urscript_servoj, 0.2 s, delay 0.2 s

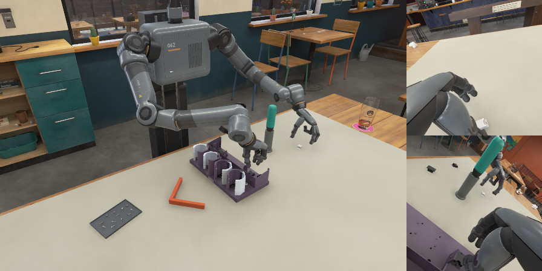R joints 39 14 -36 80 63 -77 -50, 558 40 79, 0 0 -100, -7 100 0, 23, tips 17 27 123, 25 66 125, 6 66 125, -13 40 67. L joints -11 47 -6 108 38 -47 49, 521 385 54, 12 -39 -91, -91 -41 6, 73, tips 17 -2 125, 28 -92 125, 6 -92 125, -13 -41 67. Torso joints 678. Base. Camera 1192 -603 731, -72 47 -51, 55 84 -1
servoj([0.6866, 0.2472, -0.6359, 1.3974, 1.1032, -1.3503, -0.8758]) # right
rq_move(194) # right
set_thumb([0.017, 0.027, 0.123]) # right
set_index([0.025, 0.066, 0.125]) # right
set_middle([0.006, 0.066, 0.125]) # right
set_ring([-0.013, 0.040, 0.067]) # right
servoj([-0.1932, 0.8281, -0.1100, 1.8768, 0.6670, -0.8244, 0.8603]) # left
rq_move(61) # left
set_thumb([0.017, -0.002, 0.125]) # left
set_index([0.028, -0.092, 0.125]) # left
set_middle([0.006, -0.092, 0.125]) # left
set_ring([-0.013, -0.041, 0.067]) # left
set_torso([0.678])
set_base([0.000, 0.000, 0.0000])

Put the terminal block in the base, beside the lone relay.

rq_move(193) # right
set_index([0.025, 0.067, 0.125]) # right
set_ring([-0.013, 0.041, 0.067]) # right
servoj([-0.0473, 1.0467, -0.2025, 1.7424, 1.2645, -0.8011, 0.1842]) # left
rq_move(134) # left
set_thumb([0.017, -0.014, 0.124]) # left
set_index([0.026, -0.075, 0.125]) # left
set_middle([0.006, -0.071, 0.125]) # left
set_ring([-0.013, -0.041, 0.066]) # left
set_base([0.000, 0.000, -0.0002])
